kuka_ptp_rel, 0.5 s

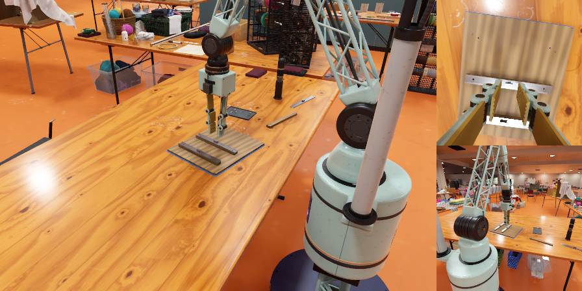R joints 7 25 133 -1 22 99, 563 -61 86, 1 -1 -100, -97 25 -1, 34. Torso joints 5. Base. Camera -5 1043 728, 39 -77 -50, -89 -46 1

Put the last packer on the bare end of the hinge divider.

PTP_REL {A1 -0.05, A2 -0.36, A3 -0.09, A4 0.01, A5 0.45, A6 0.03}
